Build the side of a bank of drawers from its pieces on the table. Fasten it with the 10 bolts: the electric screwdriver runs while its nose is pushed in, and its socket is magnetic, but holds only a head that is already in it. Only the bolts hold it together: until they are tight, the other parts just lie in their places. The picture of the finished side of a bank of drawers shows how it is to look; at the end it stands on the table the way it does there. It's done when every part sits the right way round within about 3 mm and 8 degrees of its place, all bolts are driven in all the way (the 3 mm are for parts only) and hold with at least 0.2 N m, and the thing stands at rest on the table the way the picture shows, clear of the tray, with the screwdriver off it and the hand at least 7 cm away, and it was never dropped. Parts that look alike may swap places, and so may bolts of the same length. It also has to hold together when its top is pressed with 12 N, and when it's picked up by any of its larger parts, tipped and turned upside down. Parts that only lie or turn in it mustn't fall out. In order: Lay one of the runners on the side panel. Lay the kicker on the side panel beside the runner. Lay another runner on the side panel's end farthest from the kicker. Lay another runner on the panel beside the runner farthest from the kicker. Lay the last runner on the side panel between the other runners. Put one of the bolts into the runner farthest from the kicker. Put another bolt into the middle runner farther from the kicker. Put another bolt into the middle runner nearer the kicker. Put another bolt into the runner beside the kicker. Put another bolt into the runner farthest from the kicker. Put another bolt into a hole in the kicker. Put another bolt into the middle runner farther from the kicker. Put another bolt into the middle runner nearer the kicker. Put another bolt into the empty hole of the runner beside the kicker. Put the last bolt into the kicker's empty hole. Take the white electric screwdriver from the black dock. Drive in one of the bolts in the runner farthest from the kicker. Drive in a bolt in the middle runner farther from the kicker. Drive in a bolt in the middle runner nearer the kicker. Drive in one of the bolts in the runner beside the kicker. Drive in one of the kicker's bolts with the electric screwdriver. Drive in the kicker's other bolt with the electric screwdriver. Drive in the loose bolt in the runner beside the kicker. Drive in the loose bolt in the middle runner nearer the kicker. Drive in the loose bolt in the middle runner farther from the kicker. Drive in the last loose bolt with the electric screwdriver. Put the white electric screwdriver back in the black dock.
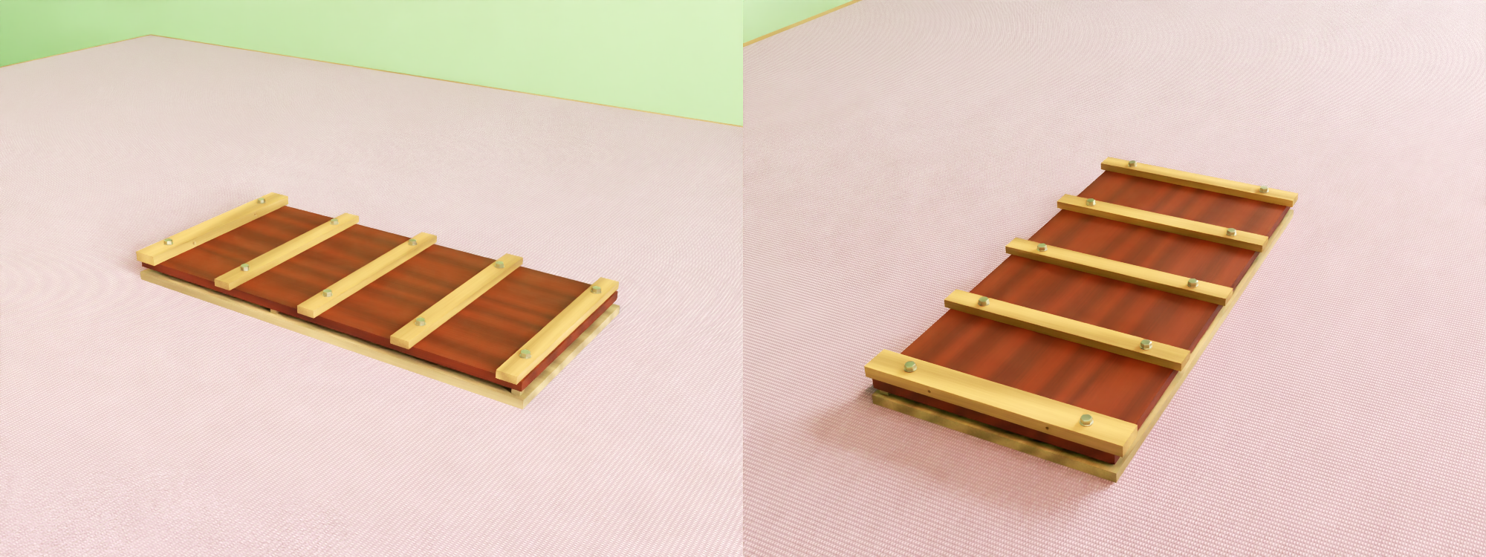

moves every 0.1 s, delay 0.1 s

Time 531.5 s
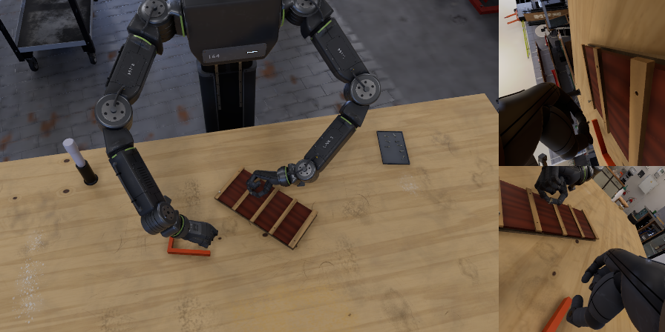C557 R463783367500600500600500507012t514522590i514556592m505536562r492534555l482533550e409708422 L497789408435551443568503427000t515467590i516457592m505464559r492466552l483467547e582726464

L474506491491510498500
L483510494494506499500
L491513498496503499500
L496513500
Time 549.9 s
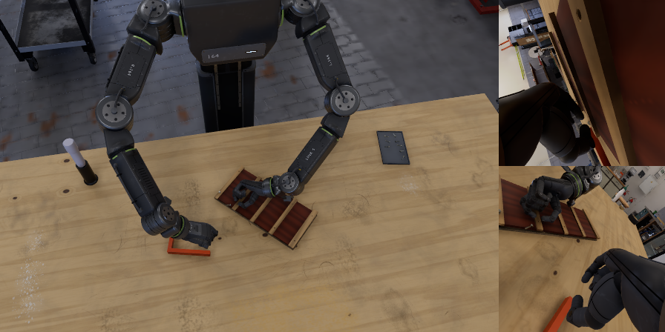C557 R463785367500600500600500507012t514522590i514556592m505536562r492534555l482533550e410708422 L487797405430546446558493419003t515472590i515449592m505464561r492466554l483467549e567732458

hold
hold
hold
hold
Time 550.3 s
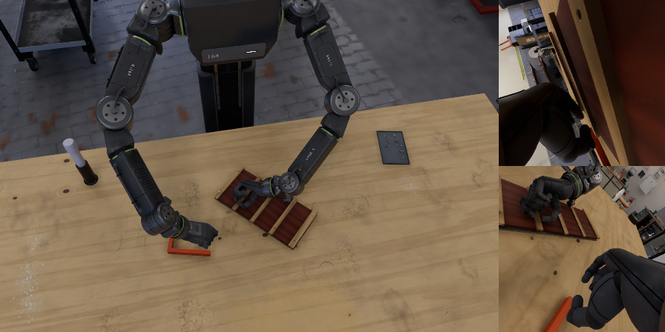C557 R463785367500600500600500507012t514522590i514556592m505536562r492534555l482533550e410708422 L487797405430546446558493419004t515472590i515449592m505464562r492466555l483467550e567732458

hold
hold
hold
hold
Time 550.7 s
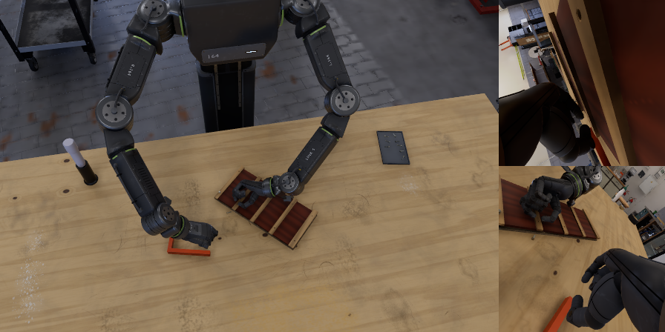C557 R463785367500600500600500507012t514522590i514556592m505536562r492534555l482533550e410708422 L487797405430546446558493419004t515472590i515449592m505464562r492466555l483467550e567732458

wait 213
L501498501
L501494501
L503489502t500501500i500499500
L510484504501500500500
L519480507503499499500
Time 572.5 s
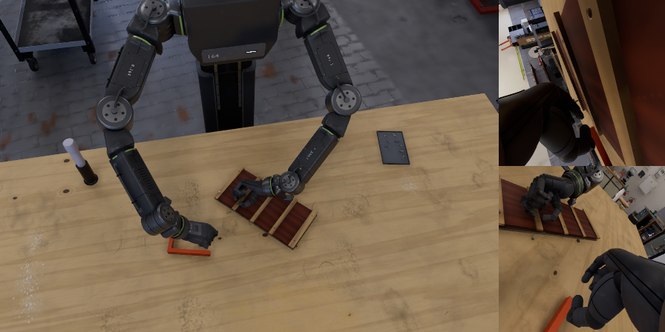C557 R463785367500600500600500507012t514522590i514556592m505536562r492534555l482533550e410708422 L488795405430546445558493419004t515472590i515449592m505464562r492466555l483467550e569731458

L529476510505499498500
L536472513506498497500
L542469516506497497500
L546467519507496496500
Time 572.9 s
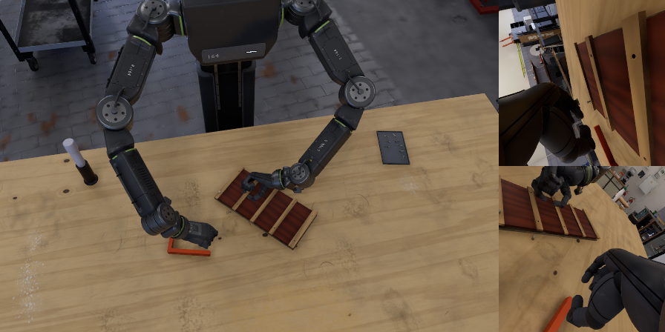C557 R463785367500600500600500507012t514522590i514556592m505536562r492534555l482533550e410708422 L497787408432550447560495420005t515473590i515448592m505464562r492466555l483467550e579724460

L547464519507495495500
L547463518508494494500
L546462517508493494500
L547463518508492493500
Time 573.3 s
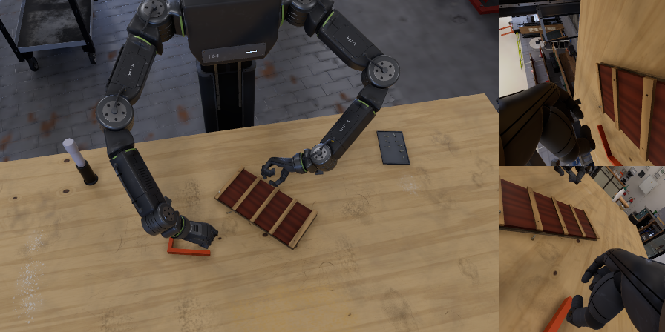C557 R463785367500600500600500507012t514522590i514556592m505536562r492534555l482533550e410709422 L514775414439559447565498424005t515473590i515448592m505464562r492466555l483467550e594711468

L548465518508491492500
L547468517509489490500
L544473515510487489500e517467529
L539479512510486489500
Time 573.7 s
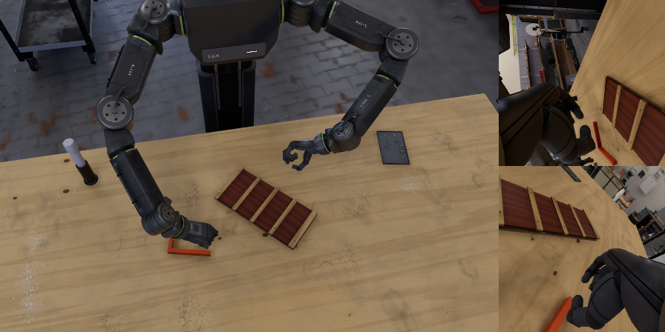C557 R464785368500600500600500507012t514522590i514556592m505536562r492534555l482533550e410709422 L531763420452569447573498432005t515473590i515448592m505464562r492466555l483467550e605697480

L533488509510485488500
L527497506510485488500
L519507502510484488500
L510516499510484488500
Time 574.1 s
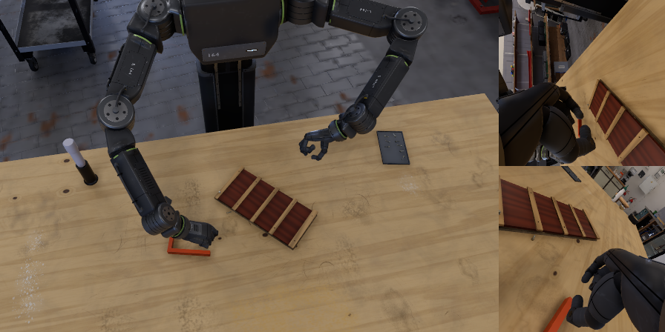C557 R464785368500600500600500507012t514522590i514556592m505536562r492534555l482533550e410708422 L544758424472581449584494446005t515473590i515448592m505464562r492466555l483467550e609689489

L502527496510484487500
L496535492509484488500e488502468
L490544489509484488500e483512462
Re501502500 L486548488508485489500
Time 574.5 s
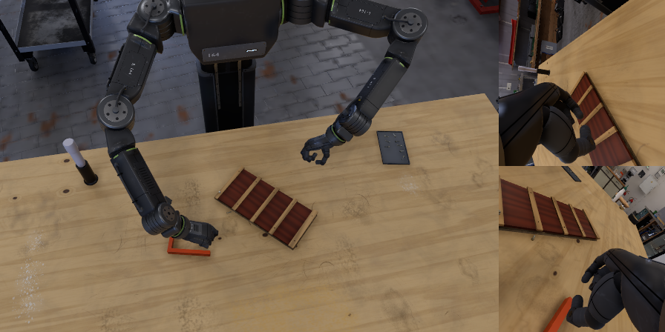C557 R464785368500600500600500507012t514522590i514556592m505536562r492534555l482533550e410708422 L547767422495590456592487462005t515473590i515448592m505464562r492466555l483467550e607687483

L483548486507487490500e474520457
L483544486505489492500e474524464
L485538490504491494500
L489527493502493496500
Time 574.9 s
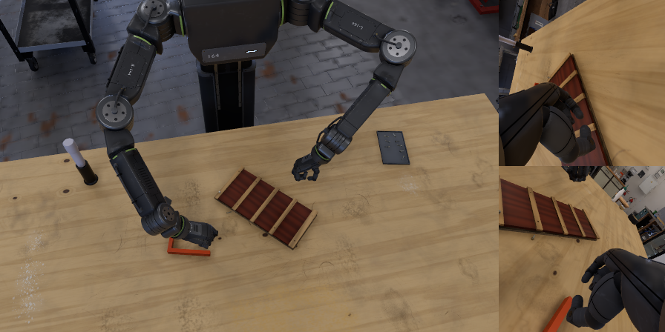C557 R463785367500600500600500507012t514522590i514556592m505536562r492534555l482533550e410708422 L542785417513593466595478476005t515473590i515448592m505464562r492466555l483467550e598694468

hold
L497505500
hold
hold
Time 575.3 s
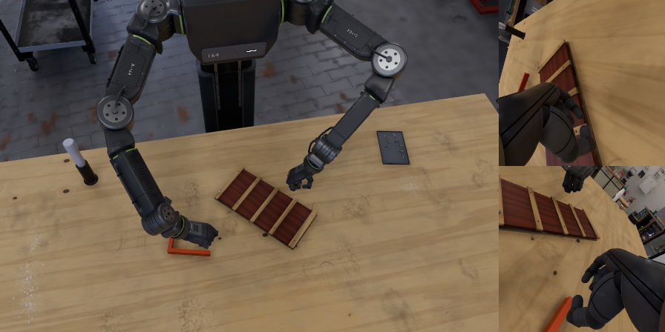C557 R463785367500600500600500507012t514522590i514556592m505536562r492534555l482533550e410708422 L540792415518593469595476482005t515473590i515448592m505464562r492466555l483467550e594698463

L500499501
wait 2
B500500499
B501496491
B502489475
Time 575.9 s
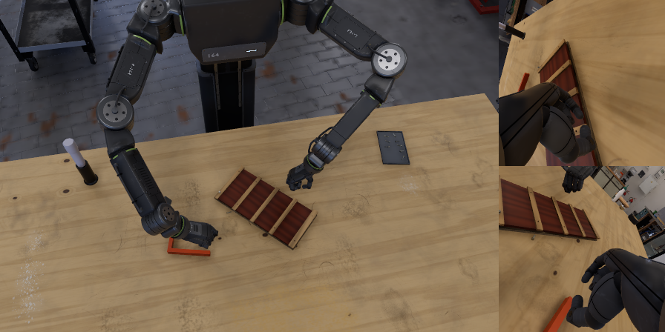C557 R463785367500600500600500507012t514522590i514556592m505536562r492534555l482533550e410708422 L540792415518593469595476482005t515473590i515448592m505464562r492466555l483467550e594698463

B502482458
B503477445
B504473437
B504471433
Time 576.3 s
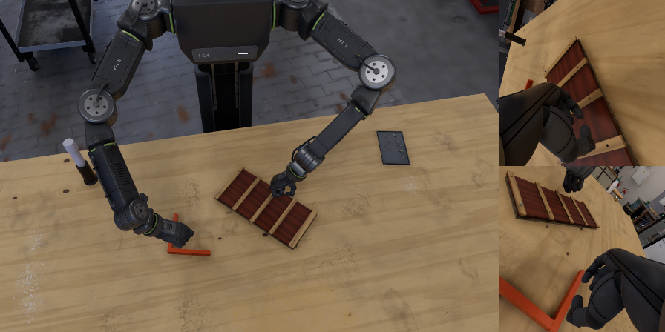C557 R440785368500600500600500496012t514522590i514556592m505536562r492534555l482533550e393708429 L522792407514593467593476471005t515473590i515448592m505464562r492466555l483467550e580698448

B503472435
B503475443
B502481455
B501488471
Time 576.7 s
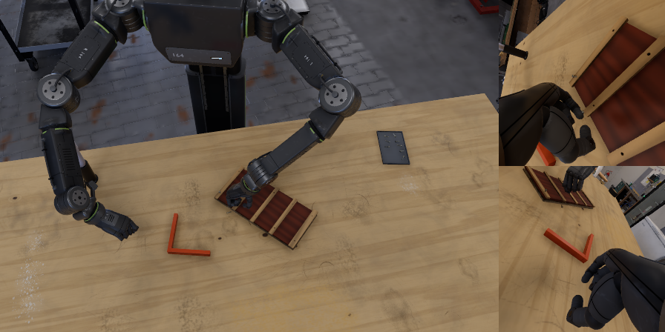C557 R401785375500600500597499477012t514522590i514556592m505536562r492534555l482533550e366708443 L488792398508593465585475454005t515473590i515448592m505464562r492466555l483467550e554698428

L503500501500500500500 B501495488
hold
hold
hold
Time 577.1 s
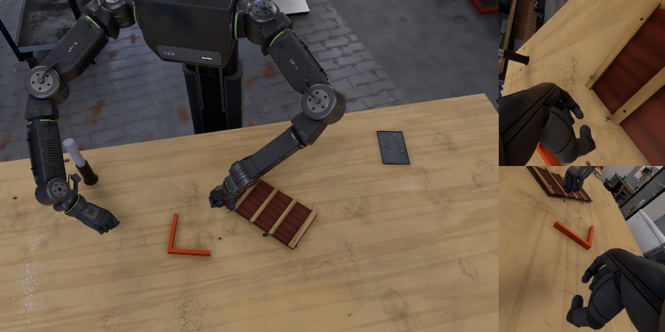C557 R391785379500600500596500472012t514522590i514556592m505536562r492534555l482533550e359708448 L479792397506593464583475450005t515473590i515448592m505464562r492466555l483467550e546698423

hold
hold
hold
hold
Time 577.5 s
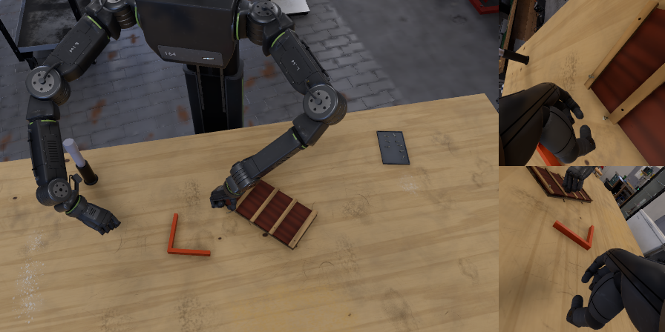C557 R391785379500600500596500472012t514522590i514556592m505536562r492534555l482533550e359708448 L479792397506593464583475450005t515473590i515448592m505464562r492466555l483467550e546698423

hold
hold
hold
hold
hold
